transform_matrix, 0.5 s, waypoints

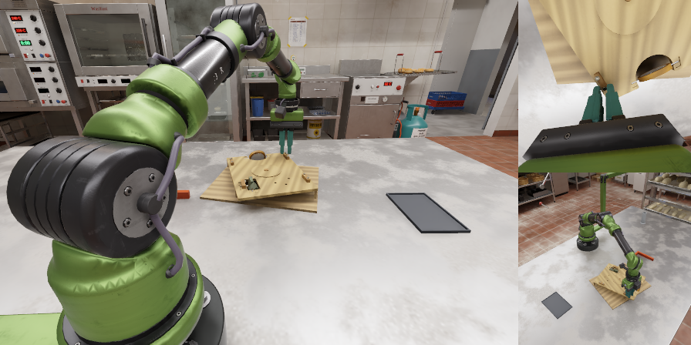R 538 -226 58, 0 -1 -100, 15 99 -1, 11. Camera -174 -122 314, 90 -2 -43, -3 -100 -1
matrix: -0.989 0.147 0.001 0.538 0.147 0.989 -0.009 -0.226 -0.002 -0.008 -1.000 0.058; gripper: 0.011

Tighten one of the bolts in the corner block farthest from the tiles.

matrix: -0.799 -0.602 -0.005 0.537 -0.602 0.799 -0.005 -0.221 0.007 -0.001 -1.000 0.058
